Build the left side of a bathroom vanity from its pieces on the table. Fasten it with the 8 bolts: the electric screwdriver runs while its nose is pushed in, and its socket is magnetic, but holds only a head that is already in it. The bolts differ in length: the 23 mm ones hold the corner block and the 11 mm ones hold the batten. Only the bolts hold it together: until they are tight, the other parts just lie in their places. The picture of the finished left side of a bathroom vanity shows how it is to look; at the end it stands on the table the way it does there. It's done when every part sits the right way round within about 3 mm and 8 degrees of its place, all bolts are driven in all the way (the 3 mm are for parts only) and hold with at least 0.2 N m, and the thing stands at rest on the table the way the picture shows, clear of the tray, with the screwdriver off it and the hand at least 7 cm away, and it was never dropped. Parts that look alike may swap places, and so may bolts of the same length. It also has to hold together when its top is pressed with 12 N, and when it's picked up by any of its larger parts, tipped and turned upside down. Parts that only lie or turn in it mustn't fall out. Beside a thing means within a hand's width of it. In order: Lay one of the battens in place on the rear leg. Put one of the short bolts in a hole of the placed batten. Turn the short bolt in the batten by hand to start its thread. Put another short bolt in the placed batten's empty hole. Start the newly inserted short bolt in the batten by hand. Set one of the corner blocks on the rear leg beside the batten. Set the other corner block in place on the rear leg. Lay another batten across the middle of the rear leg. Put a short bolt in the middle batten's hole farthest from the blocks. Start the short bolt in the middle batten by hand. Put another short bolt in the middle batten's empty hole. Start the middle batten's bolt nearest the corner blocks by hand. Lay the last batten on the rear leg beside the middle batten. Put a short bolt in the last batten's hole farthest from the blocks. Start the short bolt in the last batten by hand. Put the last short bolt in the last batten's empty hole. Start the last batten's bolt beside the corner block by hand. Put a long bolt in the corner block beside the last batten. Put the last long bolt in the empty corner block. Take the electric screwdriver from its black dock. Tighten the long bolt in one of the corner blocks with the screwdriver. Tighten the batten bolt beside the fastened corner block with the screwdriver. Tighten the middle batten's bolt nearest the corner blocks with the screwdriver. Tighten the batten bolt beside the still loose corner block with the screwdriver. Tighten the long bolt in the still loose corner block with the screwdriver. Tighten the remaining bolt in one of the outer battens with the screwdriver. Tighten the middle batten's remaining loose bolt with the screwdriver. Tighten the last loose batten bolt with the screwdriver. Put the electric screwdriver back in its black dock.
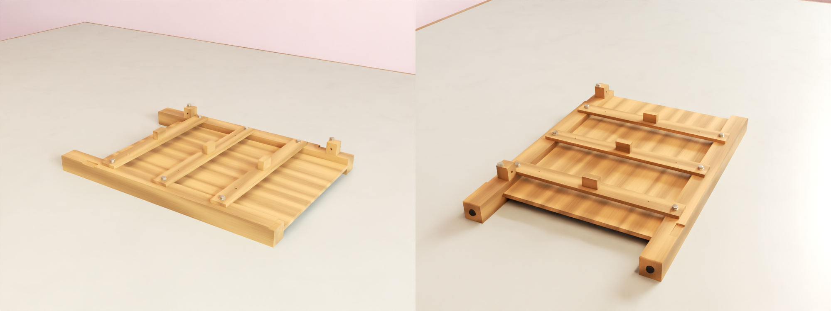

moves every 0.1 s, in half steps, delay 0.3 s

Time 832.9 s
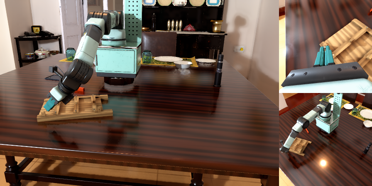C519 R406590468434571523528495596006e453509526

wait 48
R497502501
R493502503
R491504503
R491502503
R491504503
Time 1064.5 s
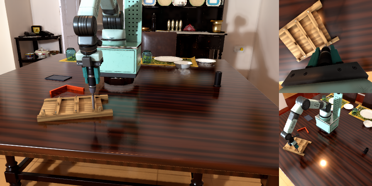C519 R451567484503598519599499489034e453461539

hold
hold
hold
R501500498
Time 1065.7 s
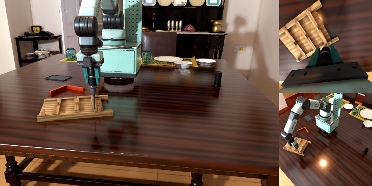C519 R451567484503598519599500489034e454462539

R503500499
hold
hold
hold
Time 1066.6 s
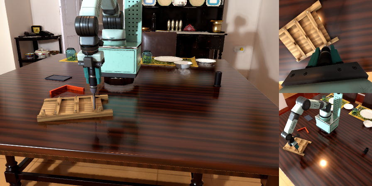C519 R452567484503598519599500489034e454462539

hold
hold
hold
hold
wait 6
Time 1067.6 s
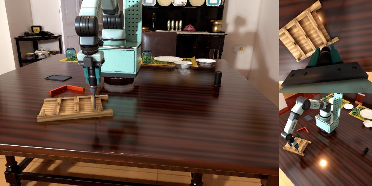C519 R452567484503598519599500489034e454462539

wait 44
R500500500
hold
R502498501
R503498499
R503500499
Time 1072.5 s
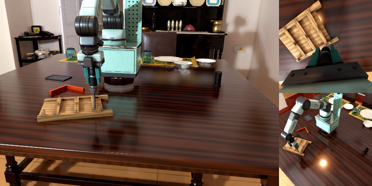C519 R452567484503598519599499489034e454461539

hold
hold
R500500500
hold
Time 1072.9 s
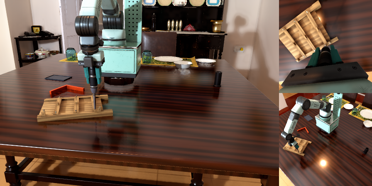C519 R452567484503598519599499489034e454461539

hold
hold
hold
hold
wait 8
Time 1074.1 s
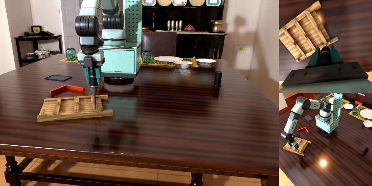C519 R452567484503598519599499489034e454461539

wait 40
R500504500
R500506500
R500508500
hold
R502506501498500499500
hold
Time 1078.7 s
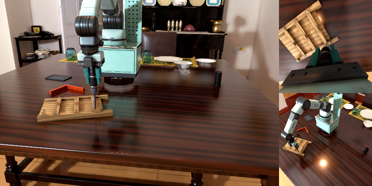C519 R452567484503598519599499489034e454462539

R500504500
R500506500
hold
R500506500
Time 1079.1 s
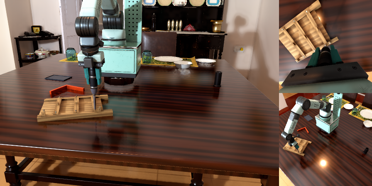C519 R452568484503598518599499489034e454462539

hold
R500506500
hold
hold
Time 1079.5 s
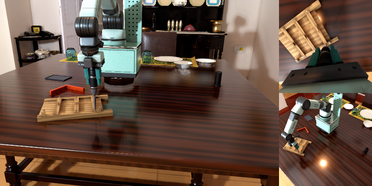C519 R452568484503598518599499489034e454462539

R500506500
hold
R502508501
hold
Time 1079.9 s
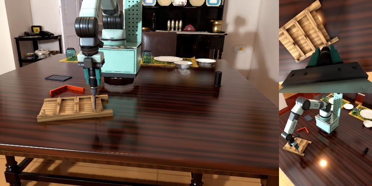C519 R452568484503598518599499489034e454462538

R500506500
hold
hold
hold
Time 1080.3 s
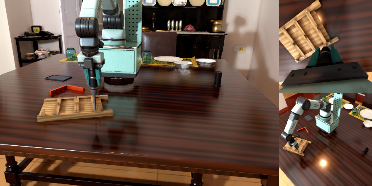C519 R452568484503598518599499489034e454462538

hold
hold
hold
hold
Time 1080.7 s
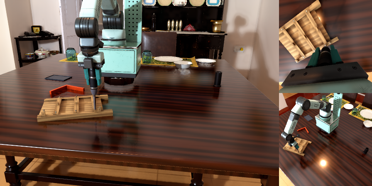C519 R452568484503598518599499489034e454462538

hold
hold
hold
hold
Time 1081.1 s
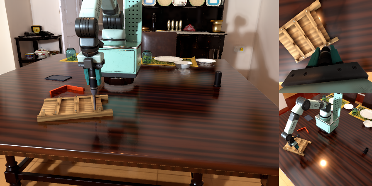C519 R452568484503598518599499489034e454462538

hold
hold
hold
hold
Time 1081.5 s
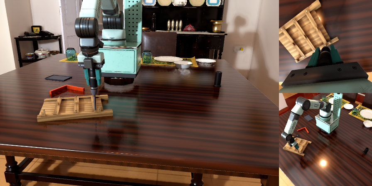C519 R452568484503598518599499489034e454462538

hold
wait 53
R502508501
R502510501
R500510500
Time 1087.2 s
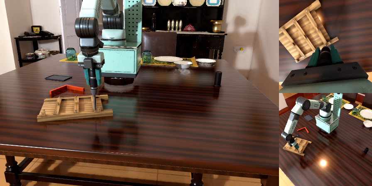C519 R452568484503598518599499489034e454462538

R500510500
hold
hold
hold
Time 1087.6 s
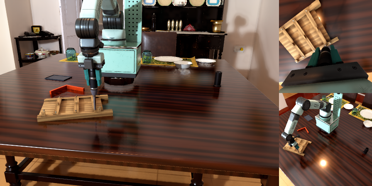C519 R452569484503598518599499489034e454463538

R500510500
hold
hold
hold
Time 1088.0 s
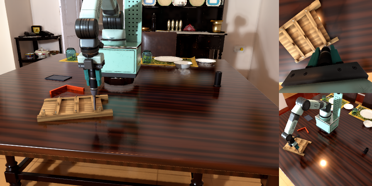C519 R452569484503598518599499489034e454463538

hold
hold
hold
hold
